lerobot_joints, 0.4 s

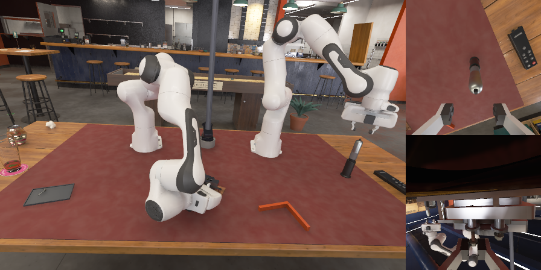R joints 39 54 -24 95 66 108 25, 479 -35 69, -79 57 -24, -60 -80 7, 11. L joints -52 -18 -6 150 -3 48 94, 273 708 257, -1 0 -100, 50 87 0, 55. Camera 1167 -93 597, -91 5 -41, 3 100 6
{"right_j1.pos": 38.6, "right_j2.pos": 53.9, "right_j3.pos": -23.7, "right_j4.pos": 95.2, "right_j5.pos": 66.2, "right_j6.pos": 107.7, "right_j7.pos": 25.1, "right_grip.pos": 13, "left_j1.pos": -52.2, "left_j2.pos": -18.2, "left_j3.pos": -6.3, "left_j4.pos": 150.2, "left_j5.pos": -3.0, "left_j6.pos": 47.9, "left_j7.pos": 93.9, "left_grip.pos": 68}

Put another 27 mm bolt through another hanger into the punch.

{"right_j1.pos": 38.5, "right_j2.pos": 54.3, "right_j3.pos": -23.6, "right_j4.pos": 95.1, "right_j5.pos": 66.2, "right_j6.pos": 107.4, "right_j7.pos": 24.7, "right_grip.pos": 8, "left_j1.pos": -52.2, "left_j2.pos": -18.2, "left_j3.pos": -6.3, "left_j4.pos": 150.2, "left_j5.pos": -3.0, "left_j6.pos": 47.9, "left_j7.pos": 93.9, "left_grip.pos": 68}
